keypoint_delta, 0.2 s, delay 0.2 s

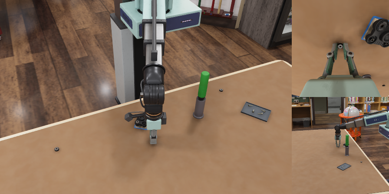R 29 862 741, 1 100 0, -5 0 100, 17. Base. Camera 879, 0 66 75, 100 0 0

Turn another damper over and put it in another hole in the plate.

R500503500500500506500500495
